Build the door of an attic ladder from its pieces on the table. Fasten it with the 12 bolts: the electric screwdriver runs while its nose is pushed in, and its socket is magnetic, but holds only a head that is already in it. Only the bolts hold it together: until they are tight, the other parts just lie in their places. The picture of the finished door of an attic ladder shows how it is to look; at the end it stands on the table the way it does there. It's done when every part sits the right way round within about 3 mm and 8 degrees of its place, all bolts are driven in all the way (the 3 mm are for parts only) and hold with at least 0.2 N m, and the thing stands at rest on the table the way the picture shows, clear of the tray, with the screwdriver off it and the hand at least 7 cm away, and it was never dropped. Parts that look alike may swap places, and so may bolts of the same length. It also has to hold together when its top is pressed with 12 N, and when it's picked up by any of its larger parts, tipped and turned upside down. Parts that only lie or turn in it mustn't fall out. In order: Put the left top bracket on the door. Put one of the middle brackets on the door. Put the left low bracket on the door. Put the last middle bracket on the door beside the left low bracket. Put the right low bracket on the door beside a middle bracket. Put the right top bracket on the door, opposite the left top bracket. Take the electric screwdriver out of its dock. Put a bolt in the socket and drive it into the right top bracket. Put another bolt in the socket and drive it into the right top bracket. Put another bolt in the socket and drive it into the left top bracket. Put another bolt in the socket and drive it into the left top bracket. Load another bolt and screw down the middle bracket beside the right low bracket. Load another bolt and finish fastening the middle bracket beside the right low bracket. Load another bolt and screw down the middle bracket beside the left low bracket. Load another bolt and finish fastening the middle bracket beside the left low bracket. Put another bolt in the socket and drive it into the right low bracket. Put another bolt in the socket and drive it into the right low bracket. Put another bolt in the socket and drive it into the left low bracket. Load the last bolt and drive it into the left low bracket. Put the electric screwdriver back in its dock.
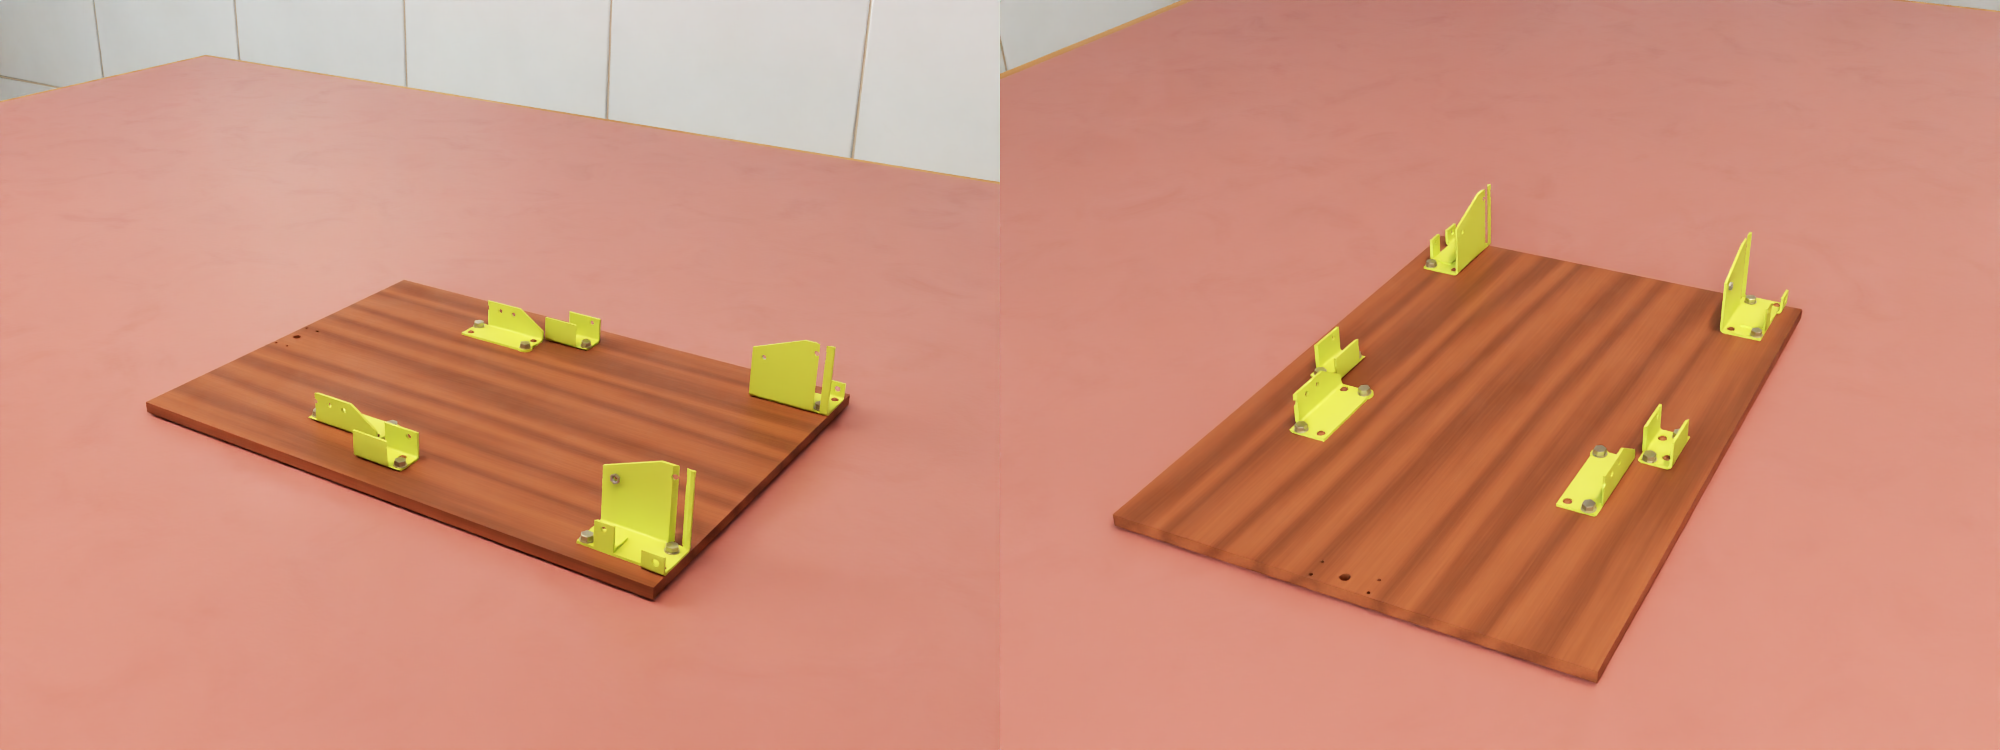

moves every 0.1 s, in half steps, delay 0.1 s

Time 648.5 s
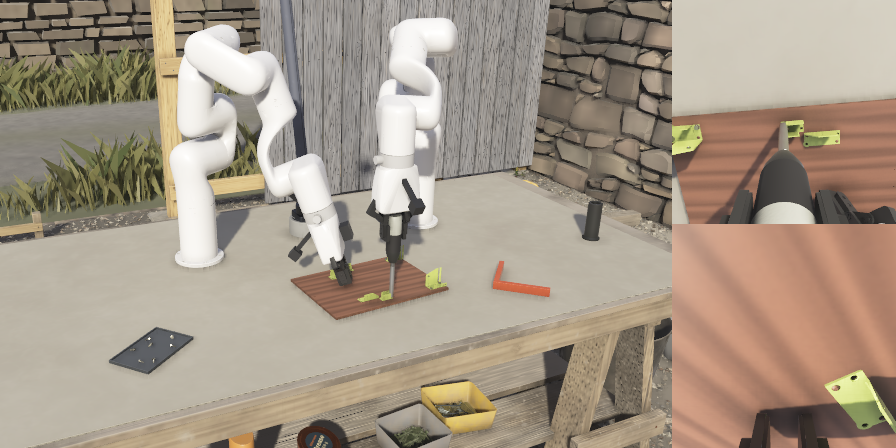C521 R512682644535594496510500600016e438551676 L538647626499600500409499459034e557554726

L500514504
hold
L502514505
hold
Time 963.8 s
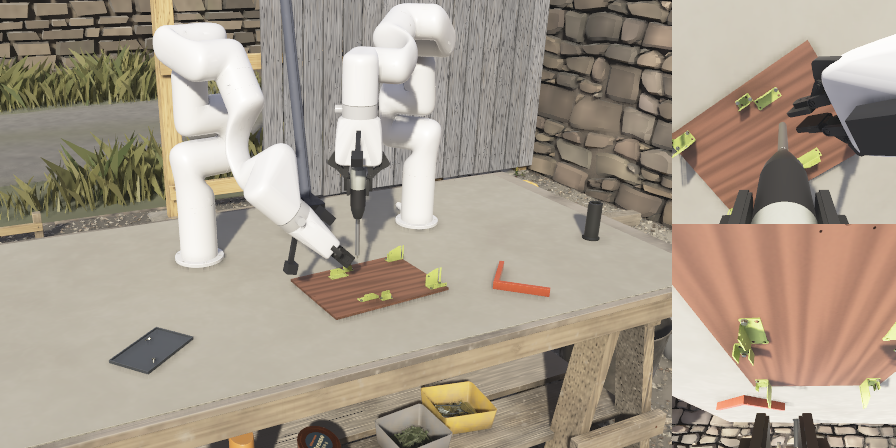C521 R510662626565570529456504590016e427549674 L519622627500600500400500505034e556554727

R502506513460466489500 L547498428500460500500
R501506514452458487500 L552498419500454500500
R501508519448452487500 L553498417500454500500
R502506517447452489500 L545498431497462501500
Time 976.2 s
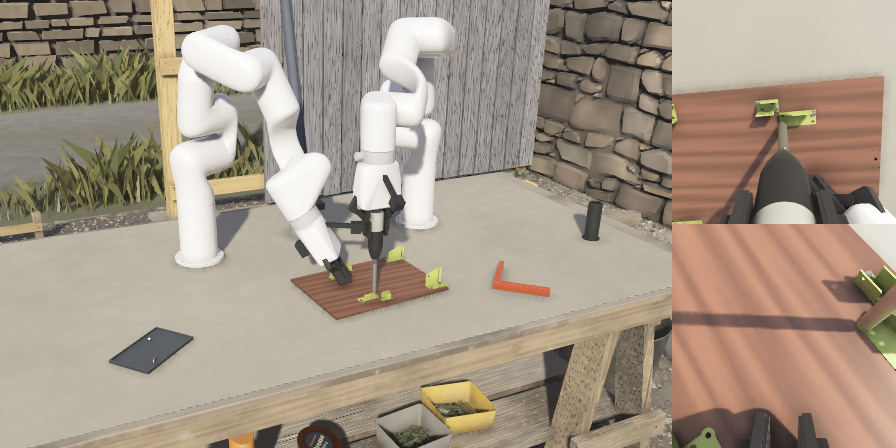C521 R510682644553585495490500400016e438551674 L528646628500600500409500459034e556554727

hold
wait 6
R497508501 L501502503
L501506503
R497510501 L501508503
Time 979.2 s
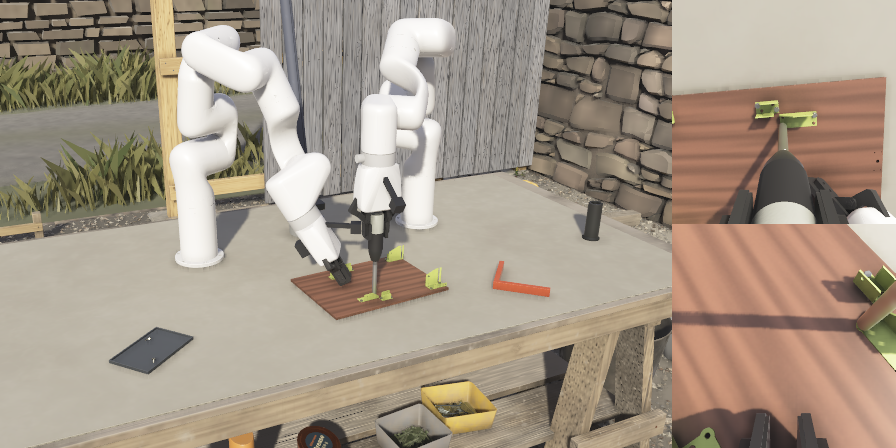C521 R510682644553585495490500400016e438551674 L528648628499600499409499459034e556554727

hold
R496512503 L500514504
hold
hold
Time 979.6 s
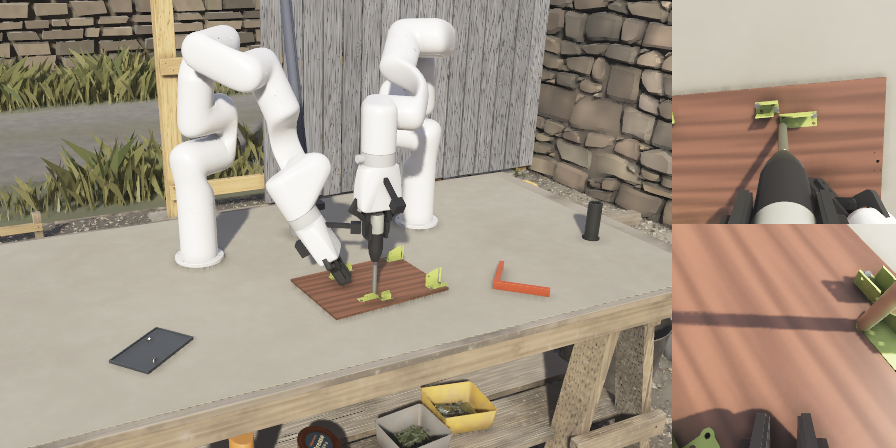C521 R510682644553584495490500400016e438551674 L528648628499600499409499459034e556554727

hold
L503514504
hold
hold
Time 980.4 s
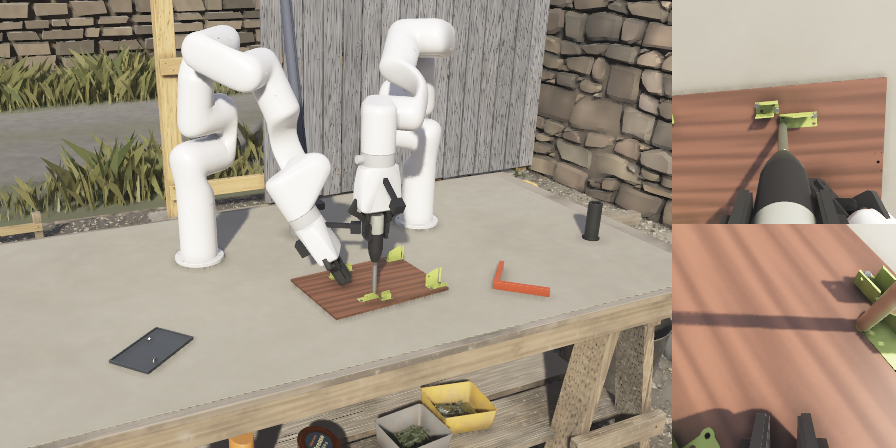C521 R510682644553584495490500400016e438551674 L528648628500600499409499459034e556554727

hold
hold
hold
hold
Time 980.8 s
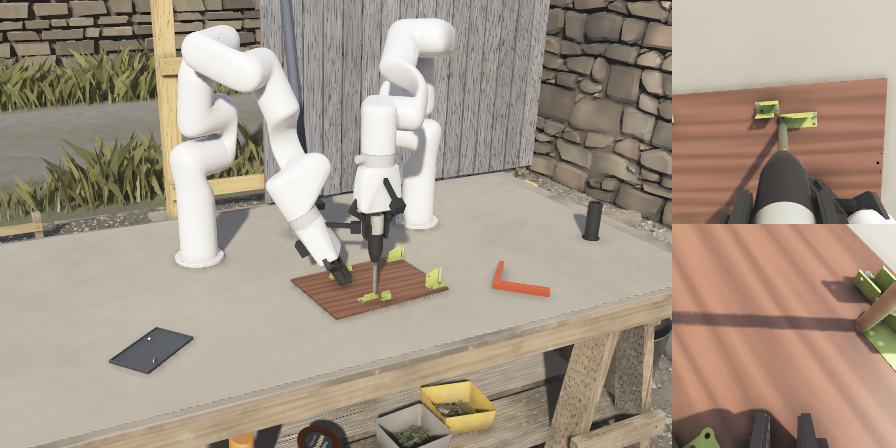C521 R510682644553584495490500400016e438551674 L528648628500600499409499459034e556554727

hold
hold
hold
hold
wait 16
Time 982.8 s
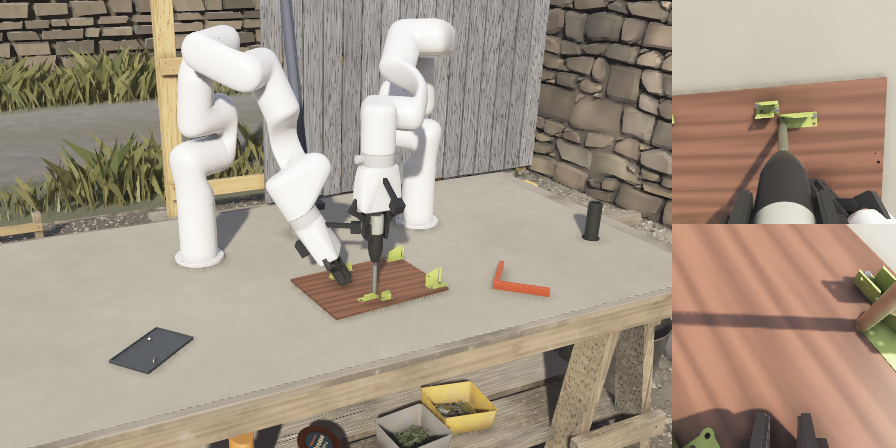C521 R510682644553584495490500400016e438551674 L528648628500600499409499459034e556554727

hold
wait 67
L501510503
L501508503
L501502503
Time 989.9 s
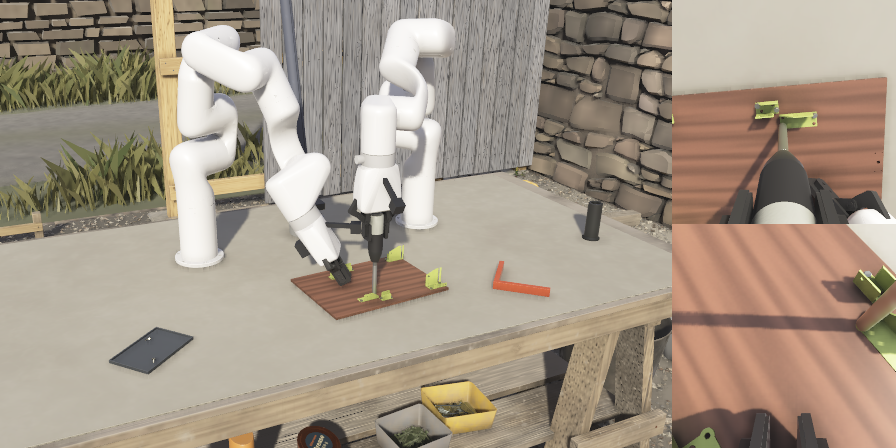C521 R510682644553584495490500400016e438551674 L528648628500600499409499459034e556554727

L501498503
L499494502
L499492502
L499488502
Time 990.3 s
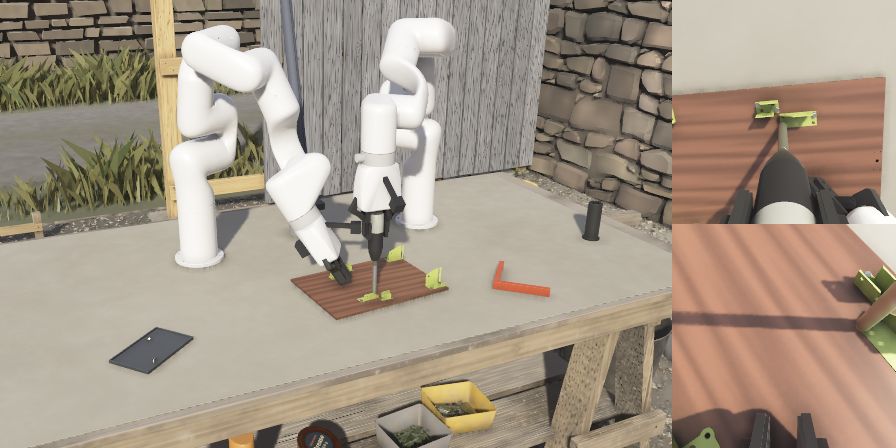C521 R510682644553584495490500400016e438551674 L528647628500600499409499459034e556554727

L500482500
R496508503 L499474497
R496504503 L499470493
R496488500 L495466479
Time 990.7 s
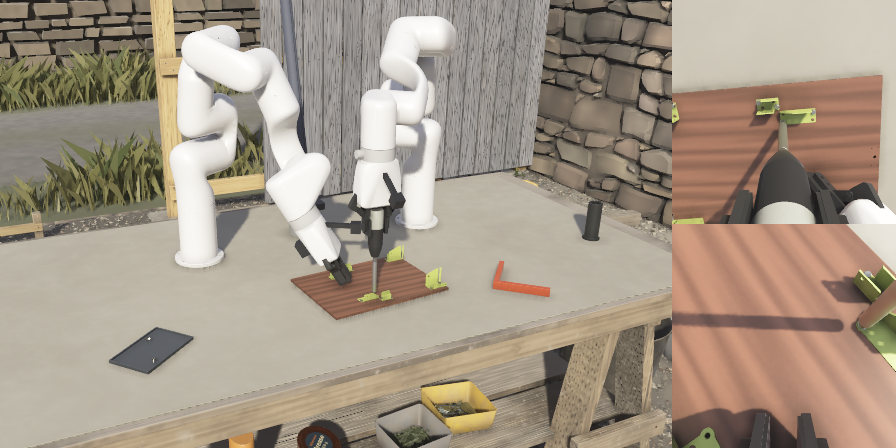C521 R510682644553585495490500400016e438551675 L528644628500600500409500459034e556553727

R493470496502504501500 L492462461
R492452486505510503500 L488470448
R482450479508516507500 L486474438
R471456466511526509500 L486478435
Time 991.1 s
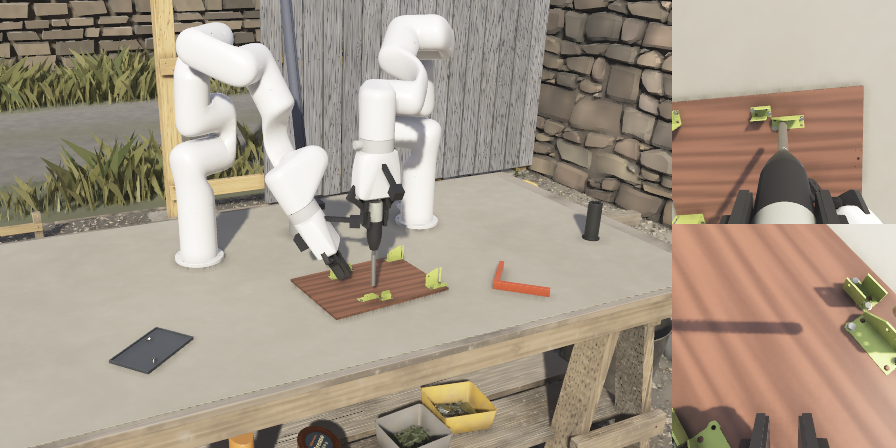C521 R508676642551586495486503401016e430549681 L526637620500600500409500459034e553557720

R464466457516534509500 L485482437e472536451
R457472446519540511500 L483482440
R448476437522548514500 L479474452
R436484426524558518500 L477464467
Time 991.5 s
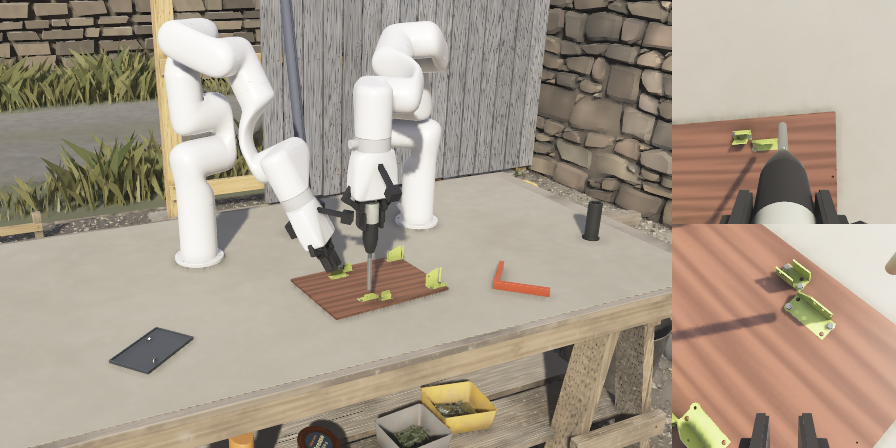C521 R501669633543590494461512409016e421548687 L523634607500600501409500459034e548565710

R428492424523564520500 L477460501
R424498422522568519500 L478464536498500499500
R422502425519570520500 L485468565
R421504429516570520500 L492472580
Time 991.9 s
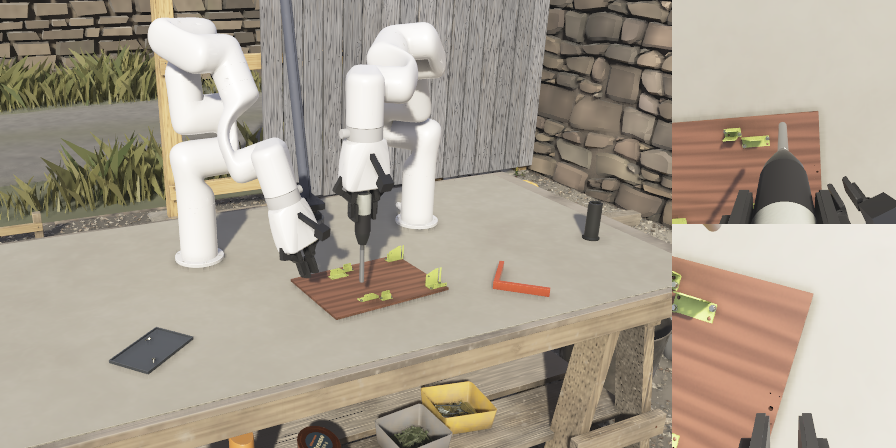C521 R486667617527596492423517439016e422548687 L518626610500600500409500459034e549562715

R420502433512568520500 L498482581
R415504435510572519500 L496484578
R416502440505572519500 L497488560
R413500443503572520500 L499490538
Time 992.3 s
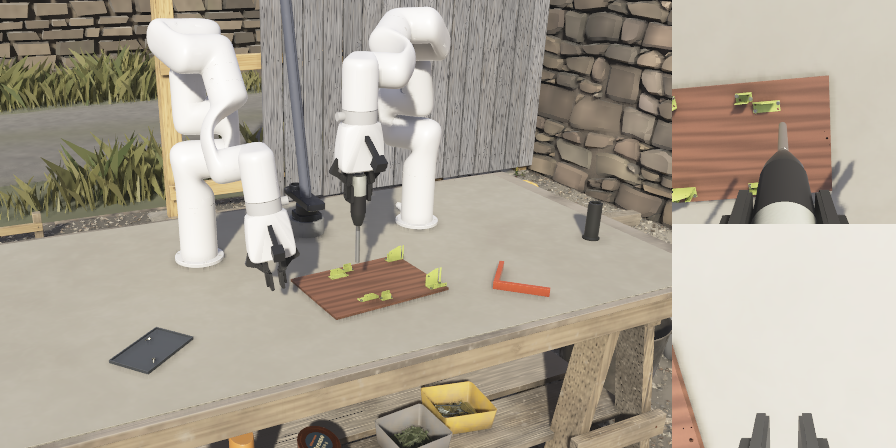C521 R469668603510599492401508486016e423548682 L517623626500600499409500459034e554554728

R411498446498572520500 L501494519
R406498451497572519500
R406498455492570518500 L499500502
R402498455489572519500
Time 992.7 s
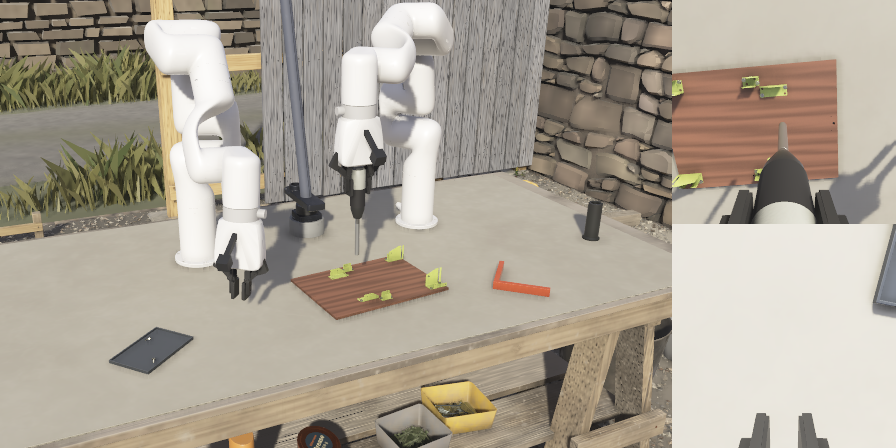C521 R450668592491599491407495537016e422548677 L517622630500600500409500459034e555553730

R405500461488568518500 L500498500
R399502463485568519500
R398510469483568518500
R405516473481562517500
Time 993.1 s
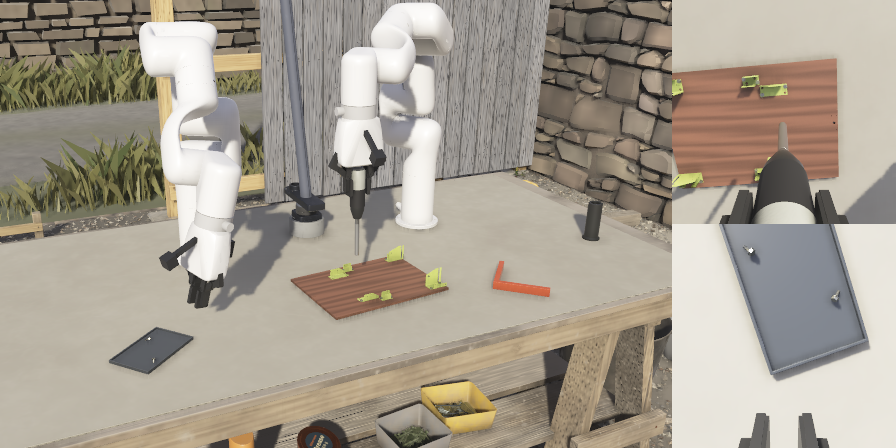C521 R429668584474596490437490577016e420549671 L517622630500600500409500459034e555553730

R412528474480556516500
R423536478481548514500
R441540486485536510500
R460536489489522508500e485514462
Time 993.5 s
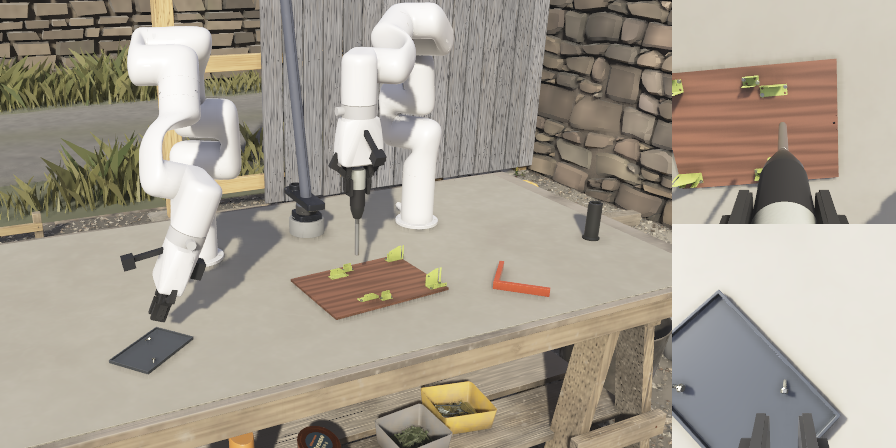C521 R411675580460591491472497596016e418551662 L517622630500600500409500459034e555553730

R481530494494512503500
R494522499497504501500
R500508496
hold
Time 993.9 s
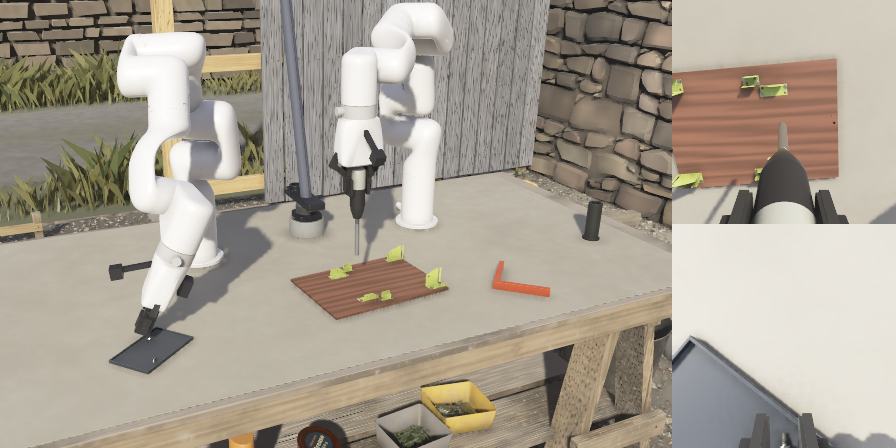C521 R407680578457590491480500598016e416553657 L517622630500600500409500459034e555553730

hold
hold
hold
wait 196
R502502501501498498495
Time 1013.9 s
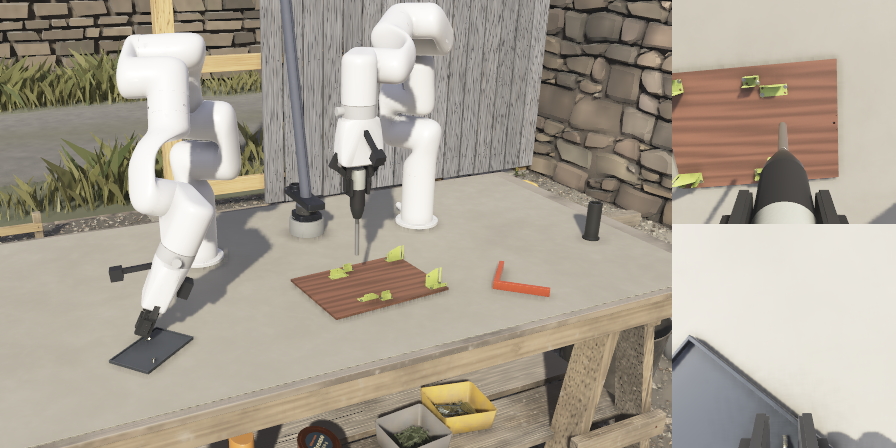C521 R407680578457590491480500598016e416553657 L517622630500600500409500459034e555553730

R502510501503494486500
R502516501504490480500
R497514501503494486500
R504512502
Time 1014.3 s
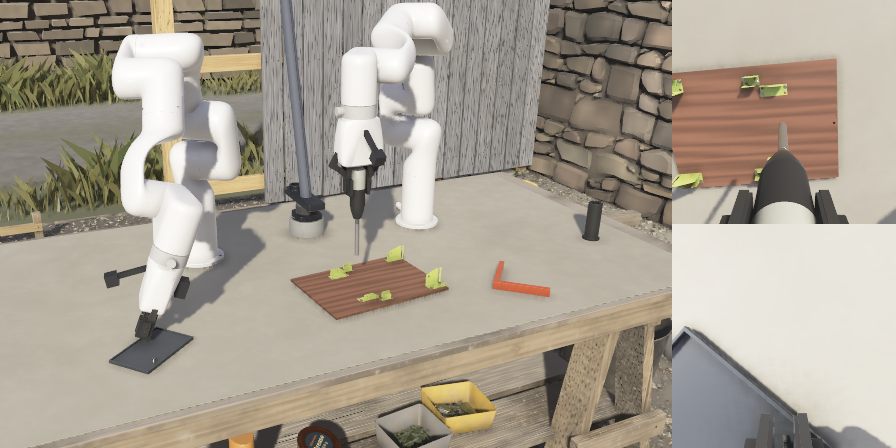C521 R408682578467594491475500597011e414553657 L517622630500600500409500459034e555553730

hold
R498504499
hold
hold
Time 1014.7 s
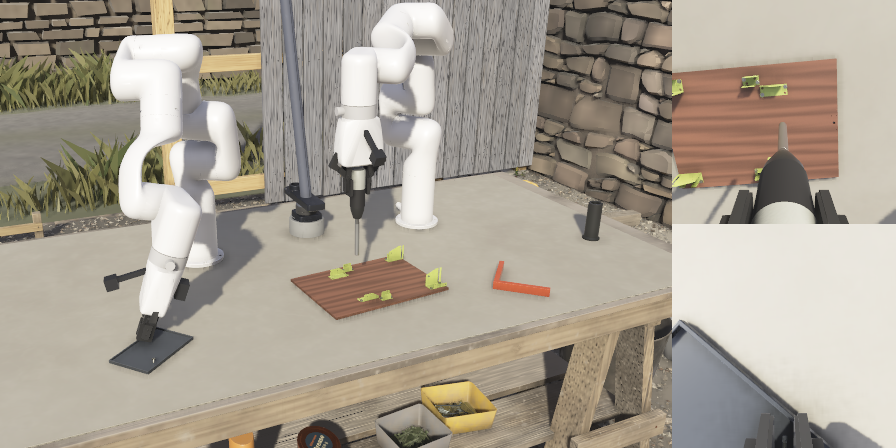C521 R408684578467594491475500597011e414554656 L517622630500600500409500459034e555553730

R500500500500500500496
hold
hold
hold
hold
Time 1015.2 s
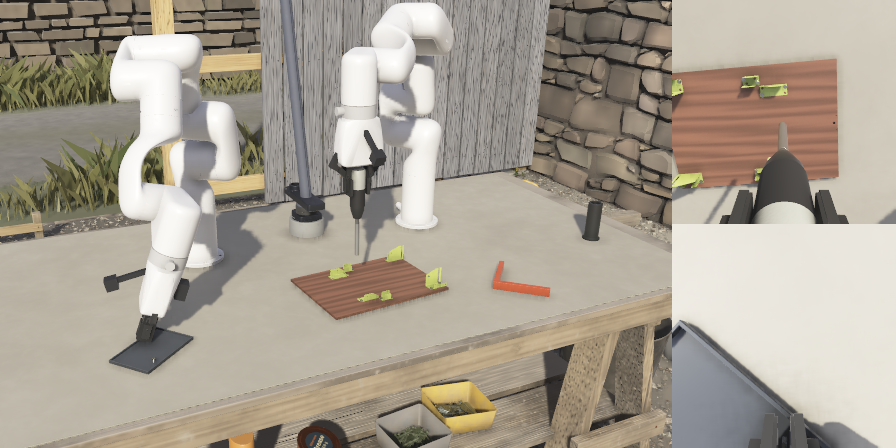C521 R408684578467594491475500597006e414554656 L517622630500600500409500459034e555553730

hold
R504500497
R507500495
R511500492
R509500491
R507500492
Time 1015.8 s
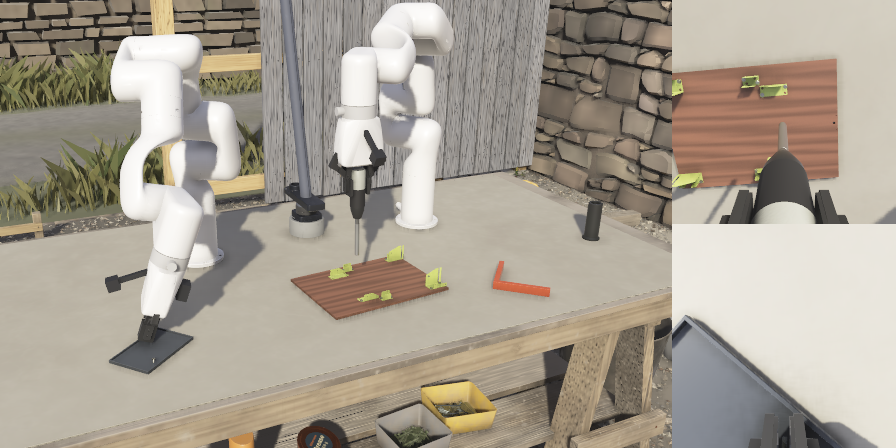C521 R409684577467594491475500597006e414554655 L517622630500600500409500459034e555553730

R505500496
R501500498500500500505
R500500500
hold
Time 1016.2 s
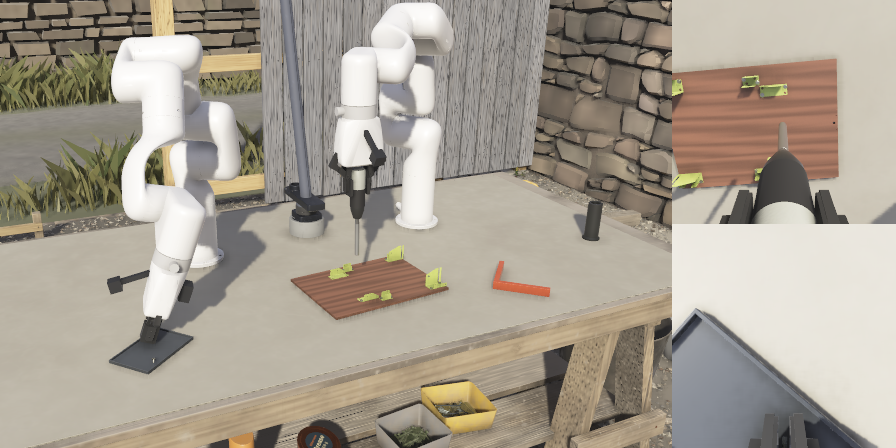C521 R410684576467594491475500597006e414554655 L517622630500600500409500459034e555553730

hold
R500500500500500500505
R500496500
R498490499
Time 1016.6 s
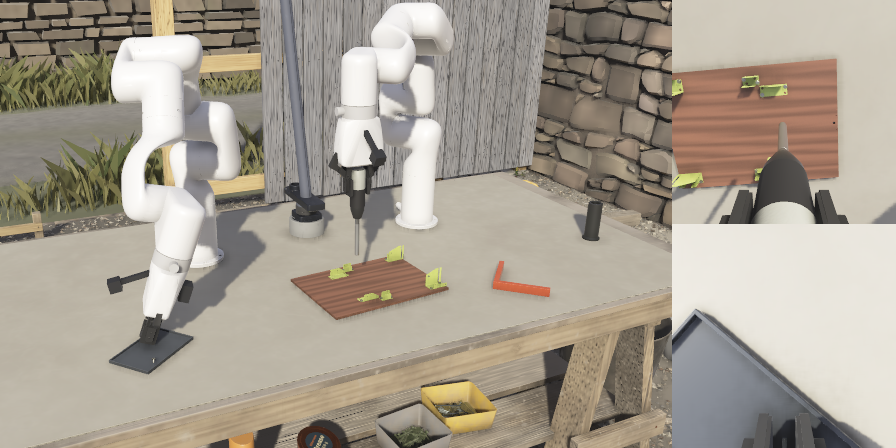C521 R410684576467594491475500597016e414554655 L517622630500600500409500459034e555553730

R496484498
R494484499
R496488500
hold
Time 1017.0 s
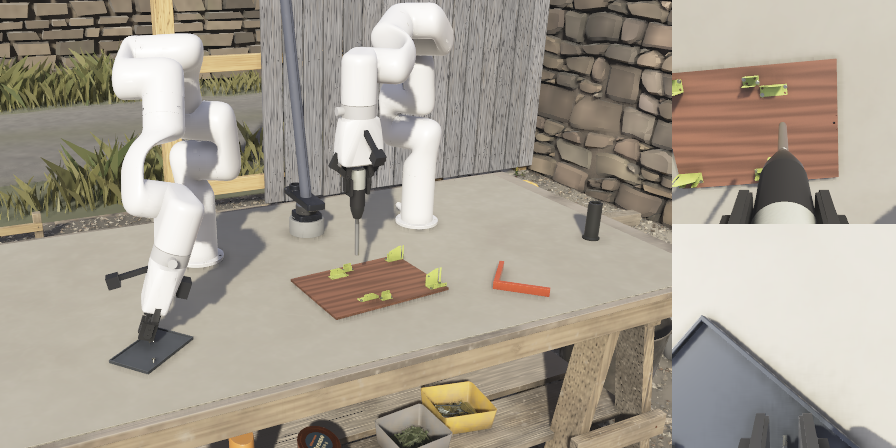C521 R409681576467594491475500597016e415553657 L517622630500600500409500459034e555553730

hold
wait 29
R498504499500500500493
R498510499500502500500
R497514501500504500500
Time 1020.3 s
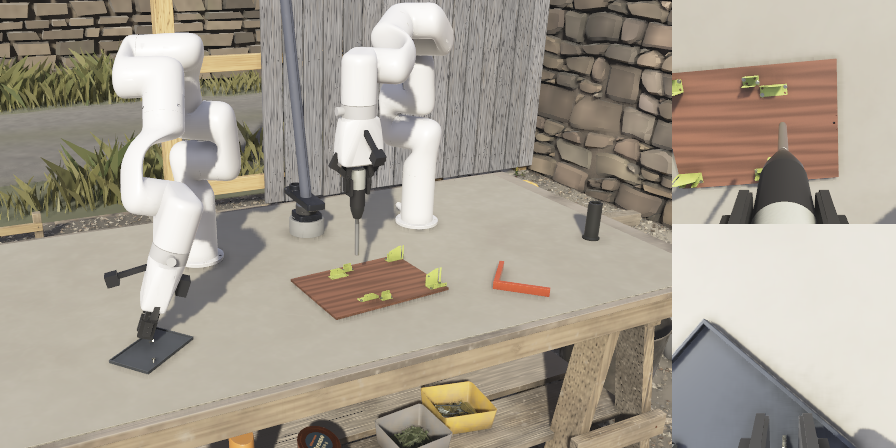C521 R409681576467594491475500597015e414554656 L517622630500600500409500459034e555553730

R500512500
R497510501
R498506499
R496504498
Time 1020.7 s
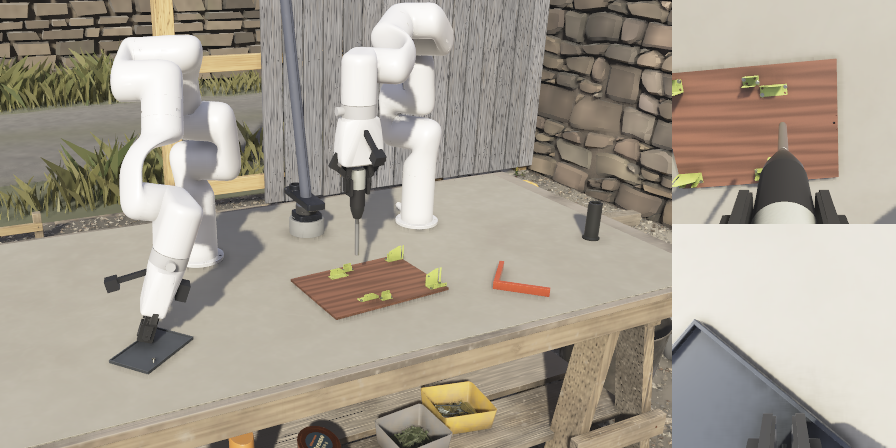C521 R409683576467594492476500597009e414554655 L517622630500600500409500459034e555553730

R498504499
R497504501
R499504502
hold
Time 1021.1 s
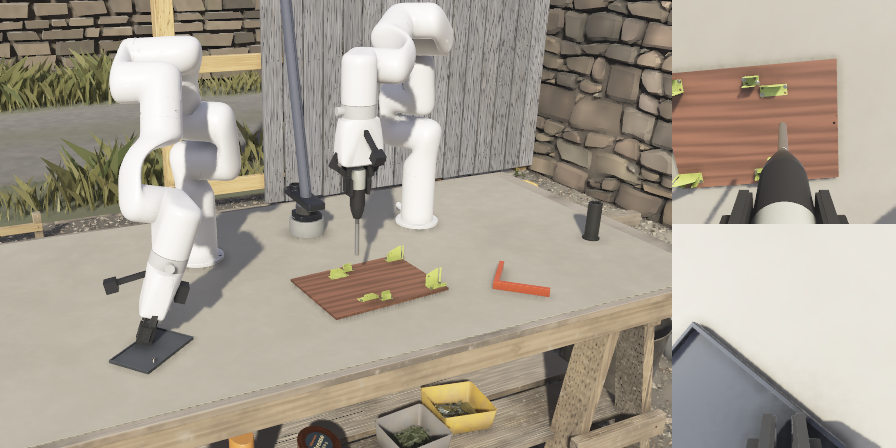C521 R408684576467594492476500597009e414555654 L517622630500600500409500459034e555553730

hold
R499502502500500500495
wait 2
R500502500500500500494
hold
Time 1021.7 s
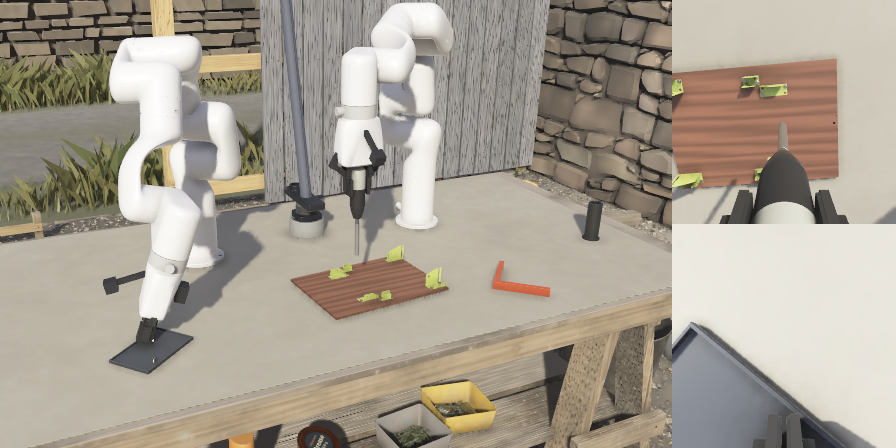C521 R408684576467594492476500597002e414555654 L517622630500600500409500459034e555553730

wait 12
R500500500
hold
R500498500
R500496500
R500490500
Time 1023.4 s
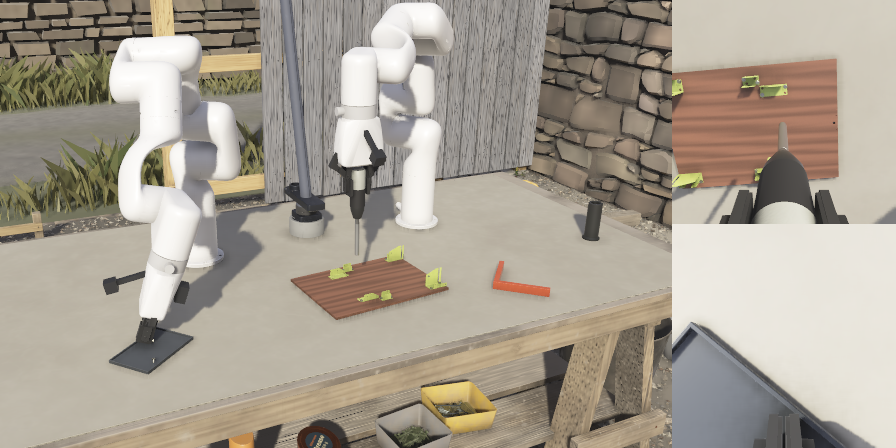C521 R408684576467594492476500597002e414554654 L517622630500600500409500459034e555553730

R500484500
R506472501501500498500
R515462502503500495500
R534454500506498489500
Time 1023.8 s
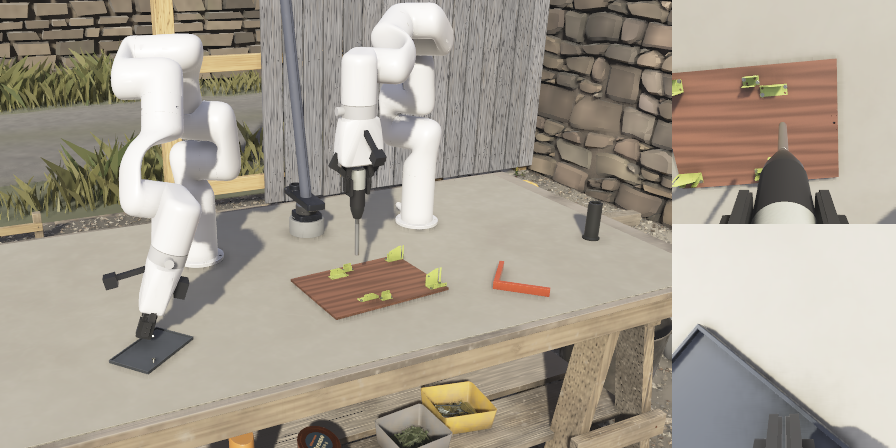C521 R409679576468594492476500597002e415553659 L517622630500600500409500459034e555553730

R554452502509498484500
R575458505510498478500
R592468507513498473500
R597482510515496469500
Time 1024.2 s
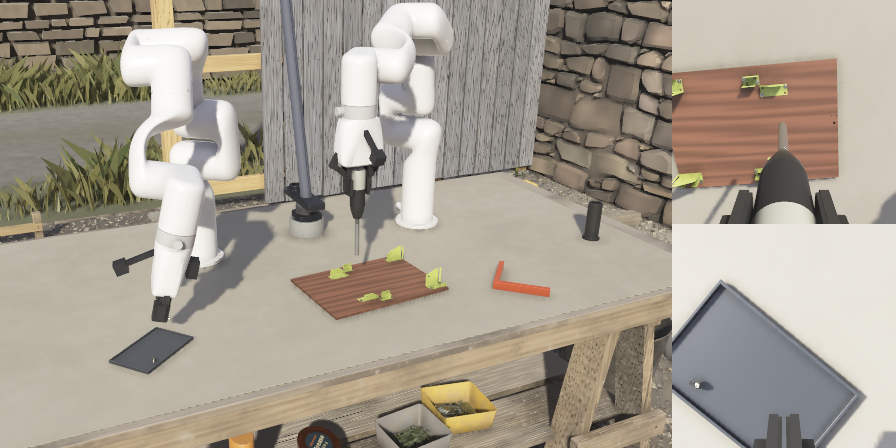C521 R421670577480598497475498597002e417551664 L517622630500600500409500459034e555553730

R603490511514496467500
R608496516515496465500
R609500521516496463500
R610498524514494462500
